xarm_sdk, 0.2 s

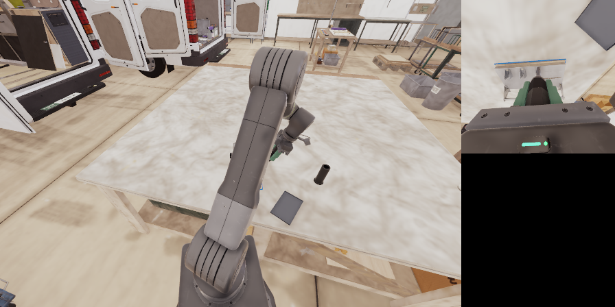R 495 -294 152, 12 36 -93, -98 19 -5, 32. Base. Camera -86 -14 735, 73 -9 -68, -13 -99 0
arm.set_servo_cartesian([494.9, -293.8, 151.8, -176.6, 22.1, -99.5])
arm.set_gripper_position(251)
base.move(0.0, 0.0, 0.0)

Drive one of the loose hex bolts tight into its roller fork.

arm.set_servo_cartesian([494.1, -292.1, 151.0, -176.6, 21.6, -99.5])
arm.set_gripper_position(0)
base.move(0.1, 0.2, 0.0)
